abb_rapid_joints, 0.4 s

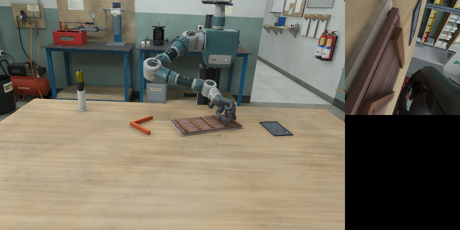R joints 62 42 -93 114 -9 -47 12, 577 -15 40, 86 -20 -46, 23 97 0, 0, tips 17 39 106, 19 52 108, 6 43 71, -10 41 63, -21 40 57. Torso joints 599. Base. Camera 1688 -298 527, -92 3 -38, 1 100 4
MoveAbsJ [61.6,41.7,-92.7,114.0,-8.8,-47.4,11.6], vmax, fine, tool0;
g_MoveTo 0.0;
Set_thumb [17.4,39.5,106.0];
Set_index [19.0,52.2,108.0];
Set_middle [6.3,43.2,71.1];
Set_ring [-10.1,41.0,63.3];
Set_little [-21.1,39.7,57.0];
Set_torso [599.2];
Set_base [0.0,0.0,0.0];

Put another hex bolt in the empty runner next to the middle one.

MoveAbsJ [60.5,42.0,-92.6,113.7,-10.1,-46.9,12.0], vmax, fine, tool0;
Set_thumb [17.7,40.6,105.2];
Set_index [19.0,51.1,107.9];
Set_middle [6.1,43.5,71.3];
Set_ring [-10.1,41.0,63.0];
Set_little [-20.9,39.6,57.1];
